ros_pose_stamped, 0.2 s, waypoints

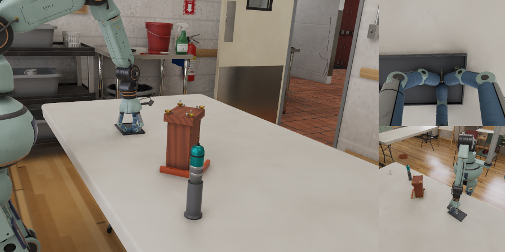R 514 162 2, 9 -1 -100, -60 -80 -5, 8, tips 0 -12 132, 11 6 132, -10 6 131. Base. Camera -50 -1214 494, 50 81 -29, 86 -51 6
pose: {position: {x: 0.5138, y: 0.1625, z: 0.0022}, orientation: {x: -0.947, y: 0.319, z: -0.043, w: 0.011}}
gripper: {position: 0.0081}
thumb: {thumb_x: 0.0000, thumb_y: -0.0124, thumb_z: 0.1322}
index: {index_x: 0.0108, index_y: 0.0059, index_z: 0.1324}
middle: {middle_x: -0.0099, middle_y: 0.0059, middle_z: 0.1315}
base: {forward: 0.0000, left: 0.0000, turn_left: 0.000}

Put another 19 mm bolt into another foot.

pose: {position: {x: 0.5140, y: 0.1625, z: 0.0011}, orientation: {x: -0.947, y: 0.319, z: -0.044, w: 0.011}}
gripper: {position: 0.0088}
thumb: {thumb_x: 0.0000, thumb_y: -0.0118, thumb_z: 0.1322}
index: {index_x: 0.0109, index_y: 0.0061, index_z: 0.1324}
middle: {middle_x: -0.0103, middle_y: 0.0061, middle_z: 0.1329}
base: {forward: 0.0000, left: 0.0001, turn_left: 0.000}
